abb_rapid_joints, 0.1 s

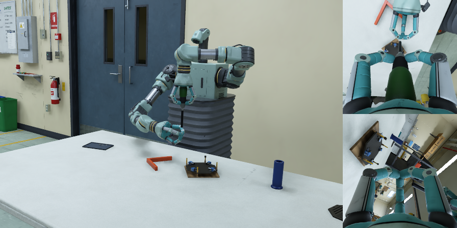R joints 46 11 -60 78 -75 46 95, 501 183 141, -1 99 -11, 0 11 99, 0, tips 0 -7 133, 7 4 132, -7 4 133. L joints 115 35 -104 94 -104 108 -122, 513 186 297, 0 -1 -100, -81 -59 0, 23, tips 0 20 131, 15 -11 132, -19 -7 132. Torso joints 338. Base. Camera 1810 1041 538, -80 -57 -18, -58 81 3
T_ROB_R: MoveAbsJ [46.4,11.2,-59.9,78.2,-75.4,46.3,95.0], vmax, fine, tool0;
T_ROB_R: g_MoveTo 0.0;
T_ROB_R: Set_thumb [0.0,-7.3,132.8];
T_ROB_R: Set_index [6.7,3.6,132.5];
T_ROB_R: Set_middle [-7.0,4.2,132.8];
T_ROB_L: MoveAbsJ [115.1,35.1,-104.1,94.2,-104.3,107.9,-122.0], vmax, fine, tool0;
T_ROB_L: g_MoveTo 23.5;
T_ROB_L: Set_thumb [0.0,20.2,131.3];
T_ROB_L: Set_index [15.3,-11.0,131.7];
T_ROB_L: Set_middle [-18.8,-7.3,132.5];
Set_torso [338.1];
Set_base [0.0,0.0,0.0];

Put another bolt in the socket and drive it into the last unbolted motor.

T_ROB_R: g_MoveTo 0.6;
T_ROB_R: Set_thumb [0.0,-4.1,129.7];
T_ROB_R: Set_index [2.4,1.2,129.0];
T_ROB_R: Set_middle [-1.7,1.3,128.7];
T_ROB_L: MoveAbsJ [114.9,35.3,-104.0,95.3,-104.8,107.7,-119.7], vmax, fine, tool0;
T_ROB_L: g_MoveTo 8.6;
T_ROB_L: Set_thumb [0.0,6.1,121.3];
T_ROB_L: Set_index [-3.8,1.0,114.6];
T_ROB_L: Set_middle [4.3,4.4,115.2];
Set_base [0.0,-0.1,0.0];
